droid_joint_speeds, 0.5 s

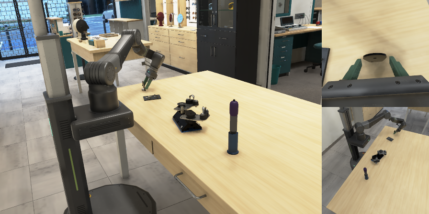R joints -46 81 28 25 91 -130, 495 505 36, -52 7 -85, 13 99 0, 70. Torso joints 480. Base. Camera -254 -1373 619, 39 85 -35, 90 -44 -7

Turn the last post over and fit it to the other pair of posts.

[0.01, 0.03, -0.05, 0.02, 0.06, 0.01, 0.73, 0.000, 0.000, 0.000, 0.000]
